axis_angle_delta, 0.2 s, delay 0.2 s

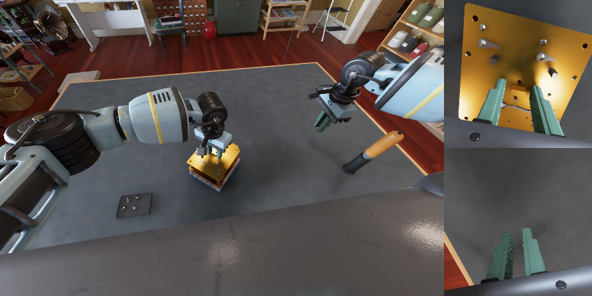R 491 -415 173, 0 0 -100, 100 -3 0, 14. L 481 -33 102, 0 0 -100, 65 76 0, 33. Camera 160 -11 592, 57 -9 -82, -15 -99 0

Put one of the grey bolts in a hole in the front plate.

right position: 0.0 0.0 0.0
left position: -0.1 -0.1 1.5
